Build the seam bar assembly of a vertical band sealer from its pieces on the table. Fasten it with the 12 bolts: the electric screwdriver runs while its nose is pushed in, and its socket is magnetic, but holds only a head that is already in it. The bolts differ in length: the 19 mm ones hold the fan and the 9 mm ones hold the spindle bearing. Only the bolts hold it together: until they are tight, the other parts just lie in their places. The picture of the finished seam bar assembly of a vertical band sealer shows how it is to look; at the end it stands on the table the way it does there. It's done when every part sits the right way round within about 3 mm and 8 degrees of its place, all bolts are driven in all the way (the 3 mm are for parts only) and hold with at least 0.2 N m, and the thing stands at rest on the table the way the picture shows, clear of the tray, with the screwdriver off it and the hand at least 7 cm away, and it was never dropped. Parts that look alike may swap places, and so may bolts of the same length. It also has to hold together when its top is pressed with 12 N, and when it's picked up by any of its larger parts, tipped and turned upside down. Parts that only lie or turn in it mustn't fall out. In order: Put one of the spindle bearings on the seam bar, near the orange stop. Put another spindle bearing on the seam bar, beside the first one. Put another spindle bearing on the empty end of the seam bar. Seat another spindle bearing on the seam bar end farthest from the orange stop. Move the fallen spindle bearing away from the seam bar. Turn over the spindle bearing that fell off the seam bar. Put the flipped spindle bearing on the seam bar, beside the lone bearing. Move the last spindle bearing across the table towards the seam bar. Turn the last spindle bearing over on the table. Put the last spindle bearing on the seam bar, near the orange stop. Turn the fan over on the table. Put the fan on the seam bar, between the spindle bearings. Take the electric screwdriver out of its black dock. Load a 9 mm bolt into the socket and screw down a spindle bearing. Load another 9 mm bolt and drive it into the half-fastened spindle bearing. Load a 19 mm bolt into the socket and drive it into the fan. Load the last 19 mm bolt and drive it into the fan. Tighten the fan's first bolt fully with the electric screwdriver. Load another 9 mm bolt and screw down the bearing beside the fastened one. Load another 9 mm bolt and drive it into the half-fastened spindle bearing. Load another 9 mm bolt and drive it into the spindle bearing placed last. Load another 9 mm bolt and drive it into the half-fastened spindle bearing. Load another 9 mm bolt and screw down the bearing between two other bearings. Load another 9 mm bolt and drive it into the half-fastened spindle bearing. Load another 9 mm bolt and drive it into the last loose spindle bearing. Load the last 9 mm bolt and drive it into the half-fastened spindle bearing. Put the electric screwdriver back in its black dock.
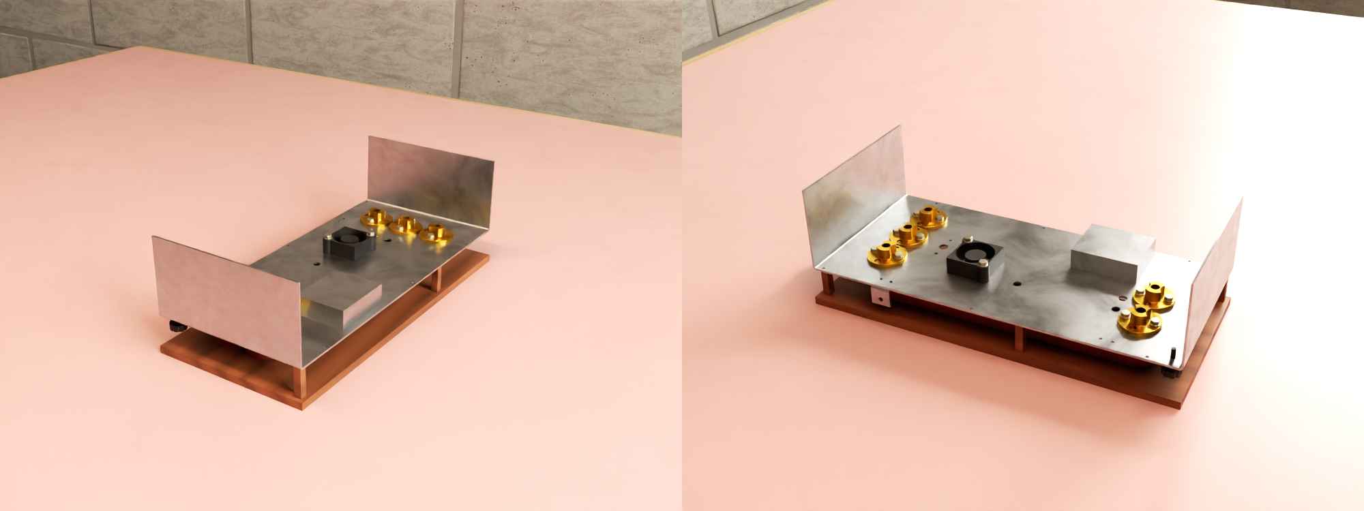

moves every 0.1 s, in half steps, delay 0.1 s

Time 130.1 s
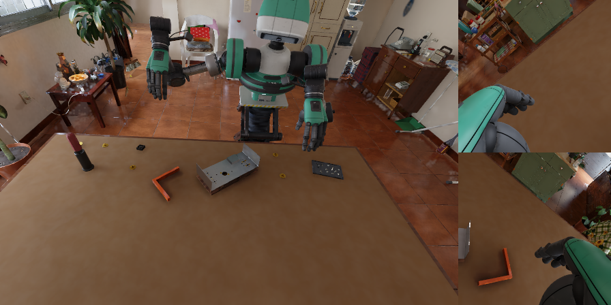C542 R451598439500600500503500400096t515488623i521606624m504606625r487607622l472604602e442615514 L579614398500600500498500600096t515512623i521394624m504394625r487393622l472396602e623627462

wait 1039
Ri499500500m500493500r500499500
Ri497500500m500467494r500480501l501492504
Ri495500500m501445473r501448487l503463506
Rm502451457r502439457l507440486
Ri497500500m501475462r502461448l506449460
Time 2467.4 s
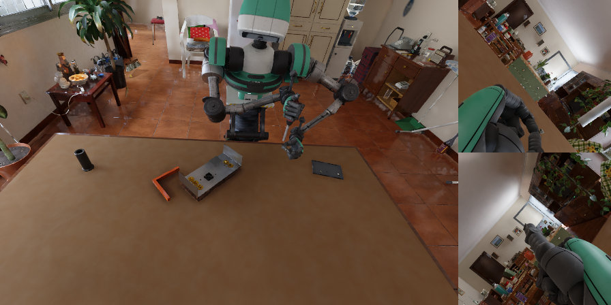C542 R586599416561492421421486440000t566594580i521536568m505532557r489529553l472535567e497632463 L579658427415488449449507585000t518461606i519448608m507457571r491459563l479461557e667620507

R500512500 L473496501489500517500
R500522500
R500524500
R500522500
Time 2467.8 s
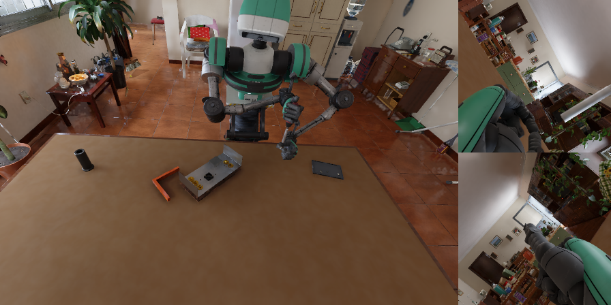C542 R586602416561492421421487440000t566594580i521536568m505532557r489529553l472535567e497633463 L574656427416476451448508585000t518461606i519448608m507457571r491459563l479461557e662628502

R499518502
R499514502
R499508502 L500498500
R500504500
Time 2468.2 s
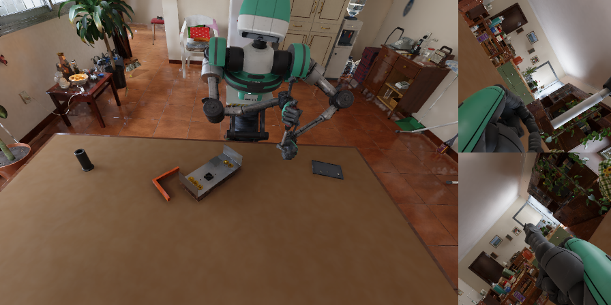C542 R586605416561492421421486440000t566594580i521536568m505532557r489529553l472535567e496635464 L574656427416476451448508585000t518461606i519448608m507457571r491459563l479461557e662628502

hold
hold
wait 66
L500498500503498495500t500497499i501504498m500500499l500500499
L500494500509494489500t500496498i501505497m500500497r499500497l500500498
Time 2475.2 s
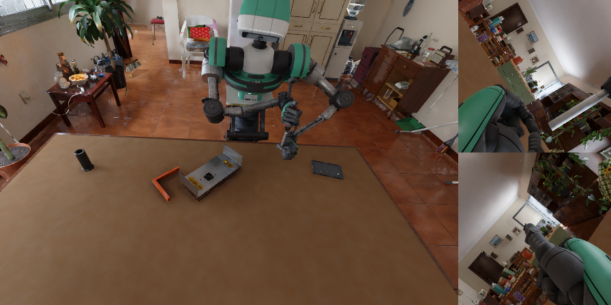C542 R586606416561492421421486440000t566594580i521536568m505532557r489529553l472535567e496635465 L574656427416476451448508585000t518461606i519448608m507457571r491459563l479461557e662628502

L498492499508494491500t500495498
L497492501m500500497l500499498
L500494500t501495498m500500497r500499497l501499498
L500494500m500500497l501499498
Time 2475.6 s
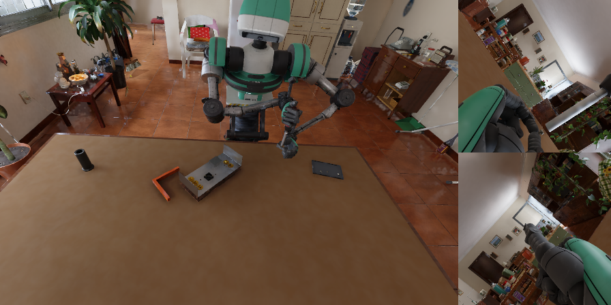C542 R586606416561492421421486440000t566594580i521536568m505532557r489529553l472535567e496635465 L574655427417482447445507584000t517461606i519449608m507457567r490459560l479460555e663626503

L500494500m500500497r500499497l500499498
L499494502m500499498l500500498
L499494502r500499498l500499498
L499494502m500499499l500499499
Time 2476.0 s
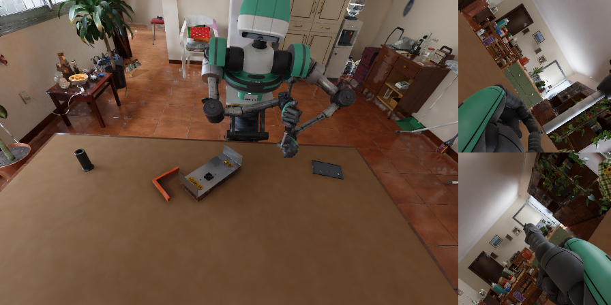C542 R586606416561492421421486440000t566594580i521536568m505532557r489529553l472535567e496635465 L574654426417482447445506584000t517460606i519449608m507456563r490458557l479459552e664626504

L500494500
hold
L498498499498494499500
L498498499498486499500
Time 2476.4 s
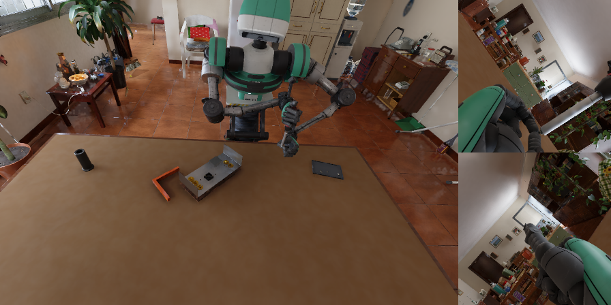C542 R586606416561492421421486440000t566594580i521536568m505532557r489529553l472535567e496635465 L574654426417482447445506584000t517460606i519449608m507455563r490457556l478458551e664625504

L498500499500486500500
L498500499
L498500499500506500500
L500498500500514500500
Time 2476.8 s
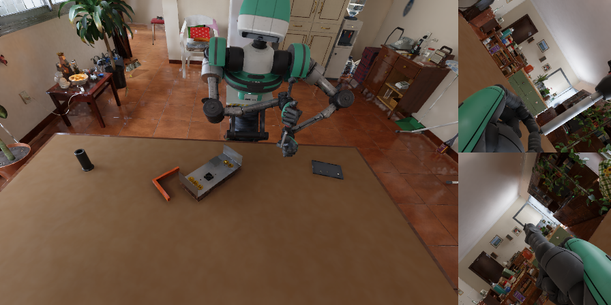C542 R586606416561492421421486440000t566594580i521536568m505532557r489529553l472535567e496635464 L574654426421483441440507579000t517460606i519449608m507455563r490457556l478458551e662628503

L502498501500518500500
L503498502500520500500
L502498504500514500500
L502498504
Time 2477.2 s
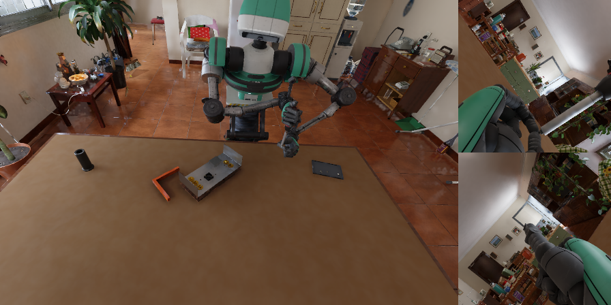C542 R586606416561492421421486440000t566594580i521536568m505532557r489529553l472535567e496635464 L574654426414482452450507586000t517460606i519449608m507455563r490457556l478458551e664625504

L501498503500496500500
L500498500500488500500
L498498499500488500500
L498498499
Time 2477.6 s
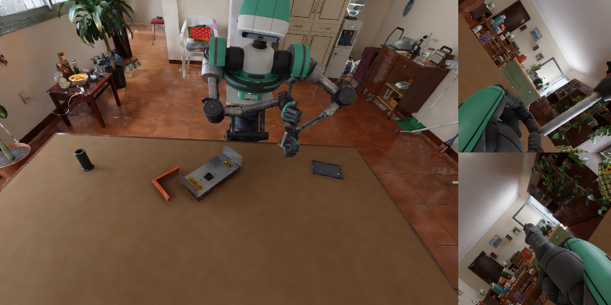C542 R586606416561492421421487440000t566594580i521536568m505532557r489529553l472535567e496635465 L574653427415482450448507585000t517460606i519449608m507455563r490457556l478458551e664625504

hold
hold
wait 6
Lt501497498i501504497
L498498499t501497499i501503498m500500501r500500501
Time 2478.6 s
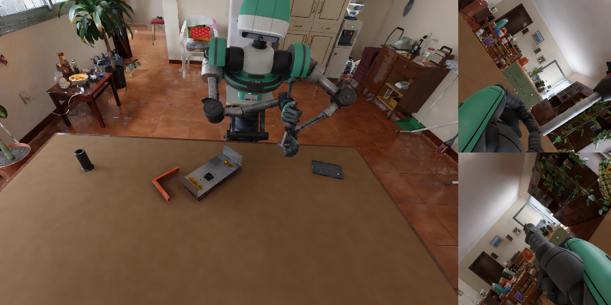C542 R586606416561491421421486440000t566594580i521536568m505532557r489529553l472535567e496635464 L574653426417482447446507584000t518460606i519449608m507455563r490457556l478458551e664625504

Lt500498499m500500502r500500502l501501502
L500496500m500501503r500501503
Lt500499499i500502498m500501503r500501503l500501503
Lt500499500m500501503l500501502
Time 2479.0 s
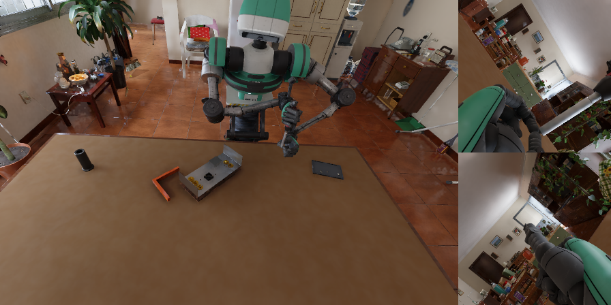C542 R586606416561491421421486440000t566594580i521536568m505532557r489529553l472535567e496635464 L574653426417482447446507584000t518461606i520449608m507456565r490458558l479459553e664625504

Li500502499m500500503r500501502l500501502
Li500501500
L499500502t500498499m499500502r500500502l501500501
L499504502e497498493
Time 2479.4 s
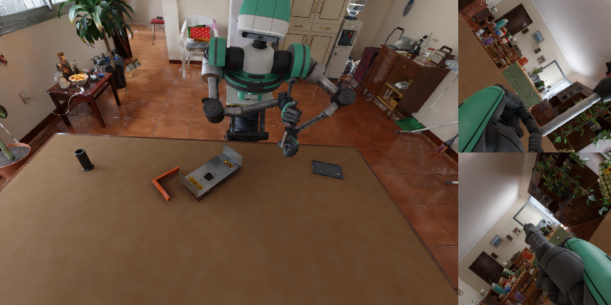C542 R586606416561492421421486440000t566594580i521536568m505532557r489529553l472535567e496635464 L574653426417482447446507584000t518461607i519450607m507456568r490459561l478460555e664625504

L500508500r500500501l500500501
L500510500m500500501
L497510501
R499498502503500499500 L497508501r500500501
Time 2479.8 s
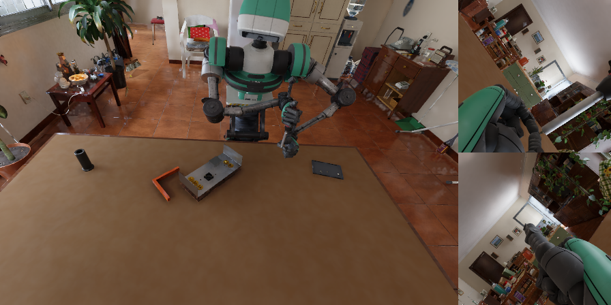C542 R586606416561491421421486440000t566594580i521536568m505532557r489529553l472535567e496635465 L574654426417482447446507584000t517461607i519450607m506457569r490459562l479460556e664625503

hold
L502502501m500500501
hold
hold
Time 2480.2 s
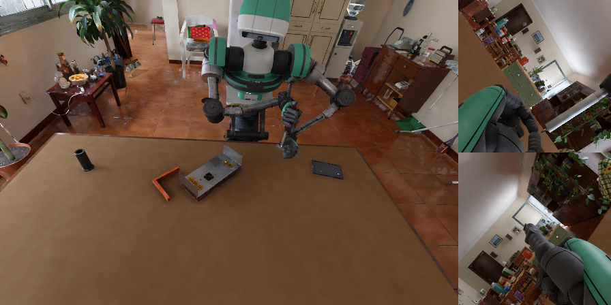C542 R586606416561492421421487440000t566594580i521536568m505532557r489529553l472535567e496635465 L574656426417482447446507584000t517461606i519449607m506457570r490459563l478460556e663626503

L500500500
hold
hold
hold
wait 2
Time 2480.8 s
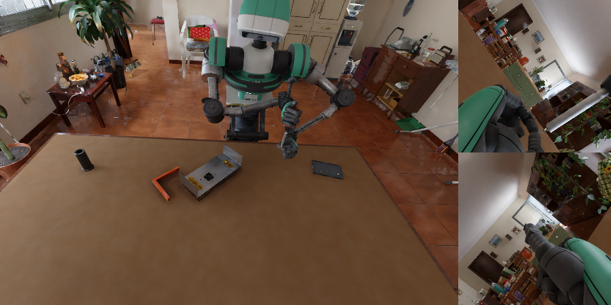C542 R586606416561492421421487440000t566594580i521536568m505532557r489529553l472535567e496635465 L574656426417482447446507584000t517461606i519449607m506457571r490459563l478460556e663626503

hold
hold
hold
hold
hold
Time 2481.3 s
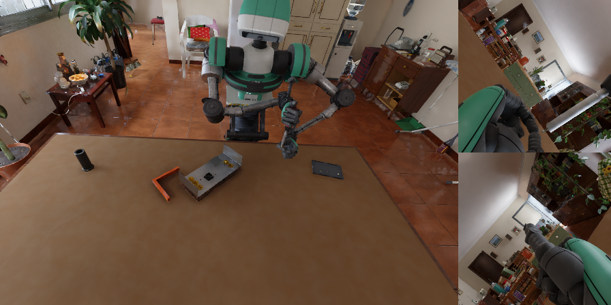C542 R586606416561492421421487440000t566594580i521536568m505532557r489529553l472535567e496635465 L574656426417482447446507584000t517461606i519449607m506457571r490459563l478460556e663626503

hold
hold
hold
hold
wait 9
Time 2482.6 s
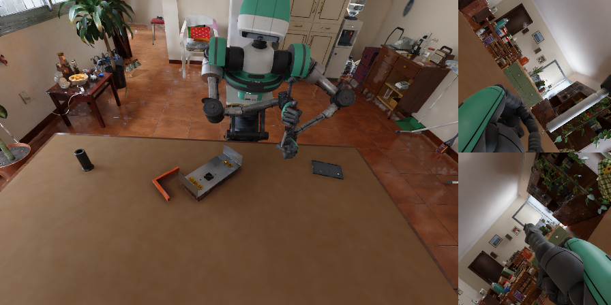C542 R586606416561492421421487440000t566594580i521536568m505532557r489529553l472535567e496635465 L574656426417482447446507584000t517461606i519449607m506457571r490459563l478460556e663626503

hold
hold
hold
hold
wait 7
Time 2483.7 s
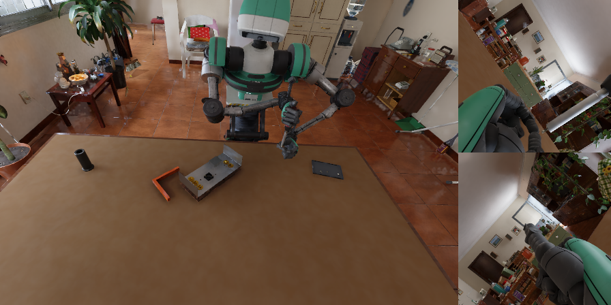C542 R586606416561492421421487440000t566594580i521536568m505532557r489529553l472535567e496635465 L574656426417482447446507584000t517461606i519449607m506457571r490459563l478460556e663626503

hold
hold
hold
hold
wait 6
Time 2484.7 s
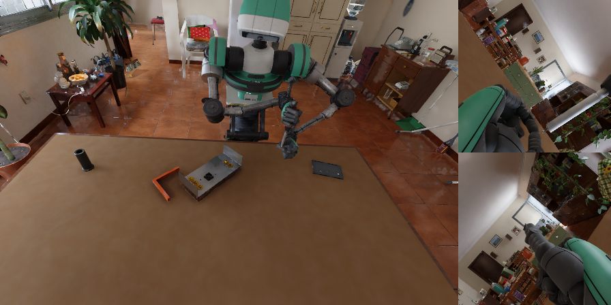C542 R586606416561492421421487440000t566594580i521536568m505532557r489529553l472535567e496635465 L574656426417482447446507584000t517461606i519449607m506457571r490459563l478460556e663626503

hold
hold
hold
hold
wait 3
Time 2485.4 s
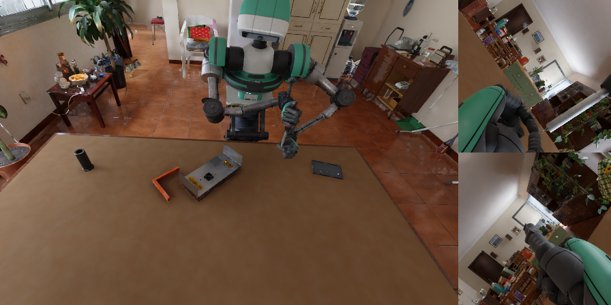C542 R586606416561492421421487440000t566594580i521536568m505532557r489529553l472535567e496635465 L574656426417482447446507584000t517461606i519449607m506457571r490459563l478460556e663626503

hold
hold
hold
hold
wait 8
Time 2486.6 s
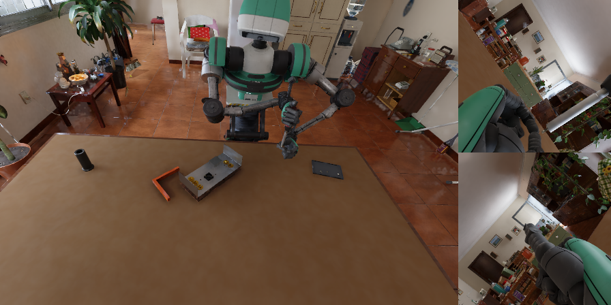C542 R586606416561492421421487440000t566594580i521536568m505532557r489529553l472535567e496635465 L574656426417482447446507584000t517461606i519449607m506457571r490459563l478460556e663626503

hold
hold
hold
hold
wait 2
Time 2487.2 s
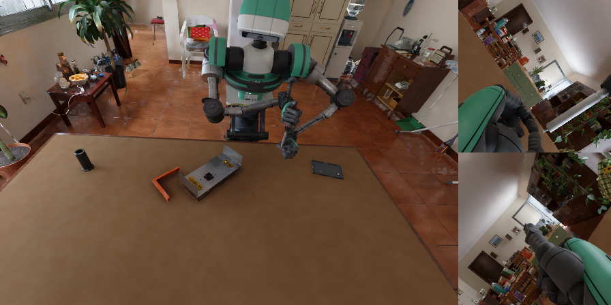C542 R586606416561492421421487440000t566594580i521536568m505532557r489529553l472535567e496635465 L574656426417482447446507584000t517461606i519449607m506457571r490459563l479460557e663626503

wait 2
Ll501500501
Lt500501500i500498500m500499501r500500501
Lt500503500i499494500m500500502r500500502l500500502
Lt500504500i499492500m500500502
Lt500504500m500500502r500500502l500500502
Lt500502500m500500502r500501501
Lr500501501l500501501
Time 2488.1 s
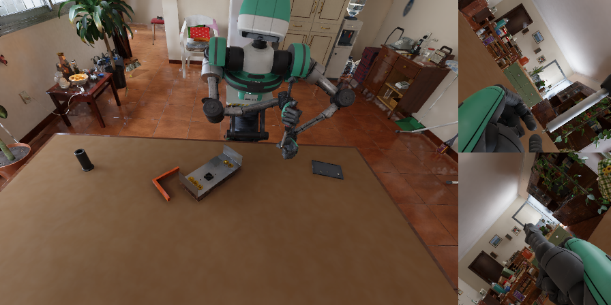C542 R586606416561492421421487440000t566594580i521536568m505532557r489529553l472535567e496635465 L574656426417482447446507584000t517464606i518442607m506457573r490459565l479460559e663626503

R502496501
R502490501
R502484501
R494484498e496490492 L496500499500502500500
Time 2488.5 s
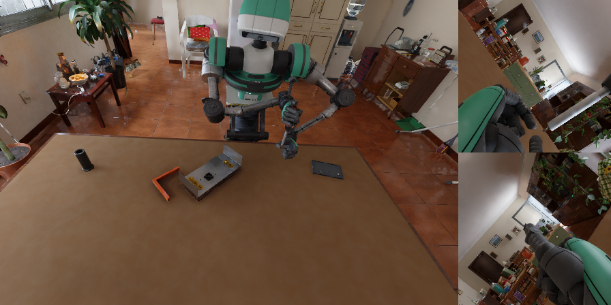C542 R586605416561492421421487440000t566594580i521536568m505532557r489529553l472535567e497635465 L574656426417482447446507584002t517465606i518441607m506457574r490460566l479461560e663626503

R471492490500498500500 L484500494500516500500
R443500481 L473500490499532497500
R418506472500496500500e411500504 L466500487499540497500
R407506467 L462502485499540497500
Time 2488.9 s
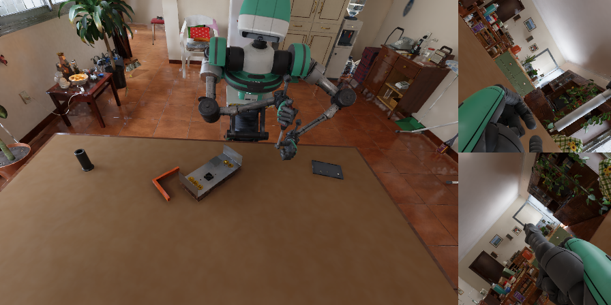C542 R579604414562492422422487439000t566594580i521536568m505532557r489529553l472535567e491634464 L570656425410483460458508590002t517465606i518441607m506457574r490460566l479461560e663625502

R402506466499496502500 L461502486499540497500
R403506469500494500500e391488524 L461502486499540497500
R402510471502494501500 L460502488501540491500
R398510469502496501500 L454500486502538487500
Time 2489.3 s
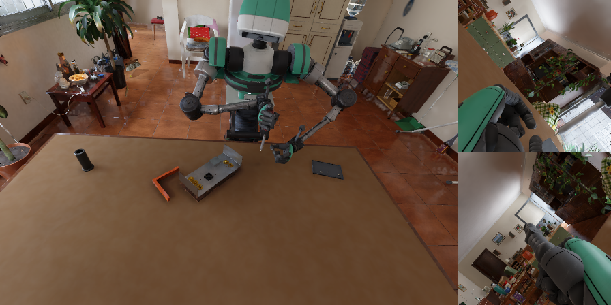C542 R559606407565491424424487437000t566594580i521536568m505532557r489529553l472535567e470633467 L562656423402484486484508598002t517465606i518441607m506457574r490460566l479461560e661624496

R401516468502496501500e401474545 L452500485502536482500e479474448
R401516468500496500500 L451500484502536482500
R403518469500494500500 L449500483503534478500
R406524469 L446502483503530473500
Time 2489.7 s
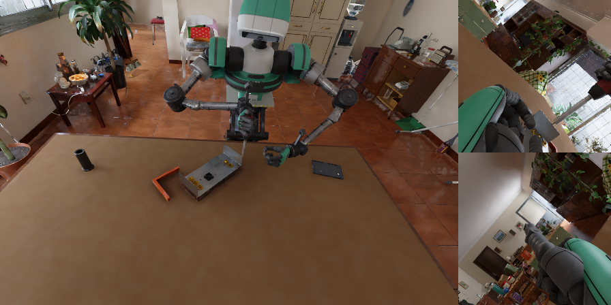C542 R540609400567491426426487434000t566595580i521536568m505532557r489529553l472535567e450628475 L552657421401495511511507599002t517465606i518441607m506457574r490460566l479461560e657620486

R406528471500496500500e432466556 L443502484501524469500
R406530471499496502500 L442504486500520467500
R406532471501494503500 L441504487502516465500
R409534471502494501500 L440504486501510462500
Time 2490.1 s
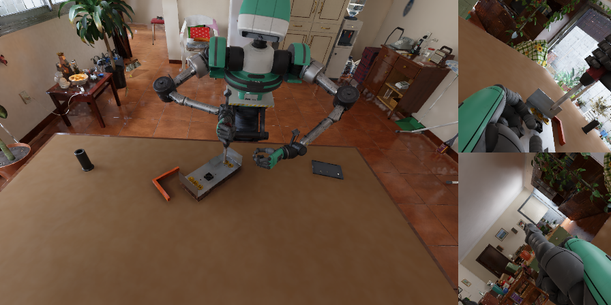C542 R523614395569491428428487432000t565595580i521536568m505532557r489529553l472535567e436622486 L542658419404512526527502596002t517465606i518441607m506457574r490460566l479461560e650612475

R405534470 L437506487500502460500
R405536470502496501500 L437510487499494458500
R415534472502496501500 L436512488497488462500
R434532480 L438512492496482466500
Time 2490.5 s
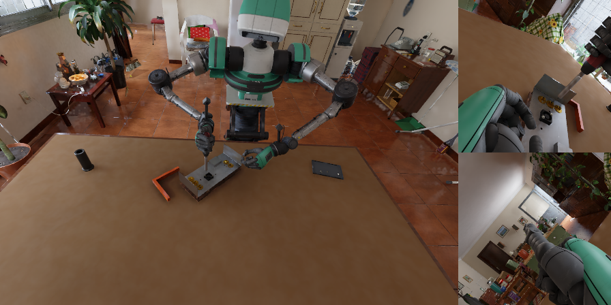C542 R502622388572491431431487429000t565595580i521536568m505532557r489529553l472535567e428618496 L529662415413540528528493596002t517465606i518441607m506457574r490460566l479461560e641604467

R462534489500498500500 L441514495497476469500
R483534496 L447516496495472471500
R496530499e503506495 L451514494493468474500
R500524500 L451514494493466478500
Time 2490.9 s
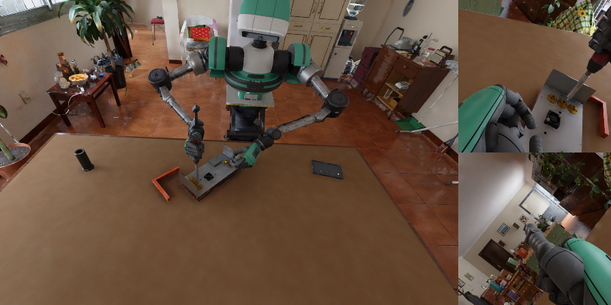C542 R495629386573491432432487428000t565595580i521536568m505532557r489529553l472535567e427618498 L517665414420558514511491599002t517465606i518441607m506457574r490460566l479461560e635616466

R500514500 L451514494492464483500e434552495
R502510501 L454514493492462487500
R502506501 L455514496492460487500
R502504501 L459514497493464488500
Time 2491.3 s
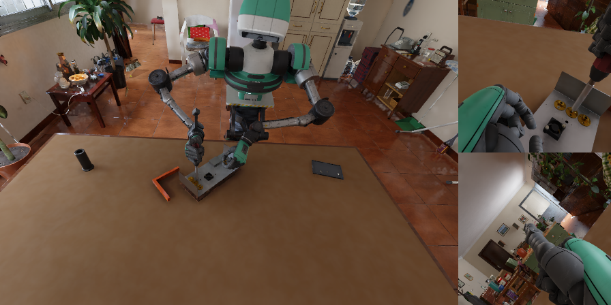C542 R495633385573491432431487428000t565595580i521536568m505532557r489529553l472535567e428619498 L508669411427568492485496599002t517465606i518441607m506457574r490460566l479461560e623627465

L472508498494476494500
R499500502 L488504499497490498500
R502500501 L500500500
hold
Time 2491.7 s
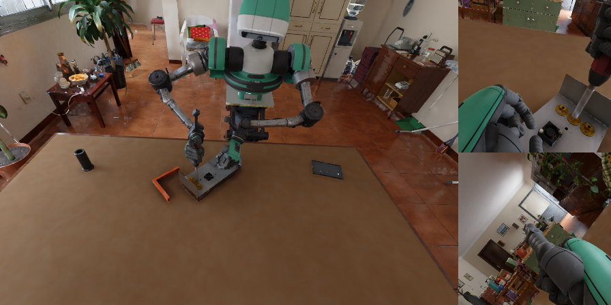C542 R495633385573491432431487428000t565595580i521536568m505532557r489529553l472535567e428619498 L504670410432570480472499596002t517465606i518441607m506457574r490460566l479461560e612632465

R502498501
hold
hold
hold
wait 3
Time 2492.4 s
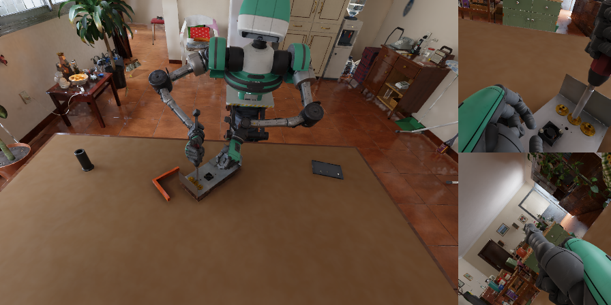C542 R495633386573491432431487428000t565595580i521536568m505532557r489529553l472535567e428619498 L504670410432570480472499596002t517465606i518441607m506457574r490460566l479461560e612632465

hold
hold
hold
hold
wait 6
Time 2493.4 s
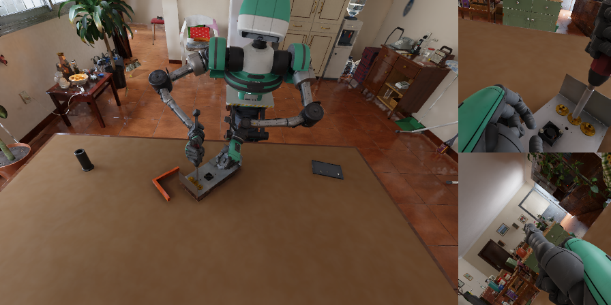C542 R495633386573491432431487428000t565595580i521536568m505532557r489529553l472535567e428619498 L504670410432570480472499596002t517465606i518441607m506457574r490460566l479461560e612632465

hold
hold
hold
hold
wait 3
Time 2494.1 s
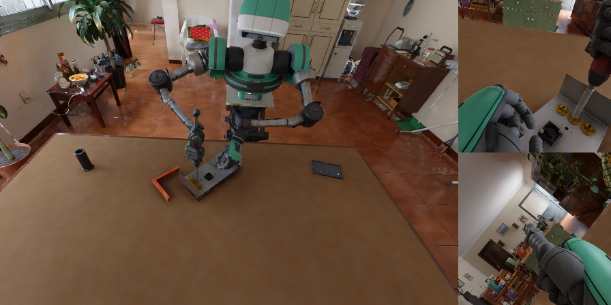C542 R495633386573491432431487428000t565595580i521536568m505532557r489529553l472535567e428619498 L504670410432570480472499596002t517465606i518441607m506457574r490460566l479461560e612632465

hold
hold
hold
hold
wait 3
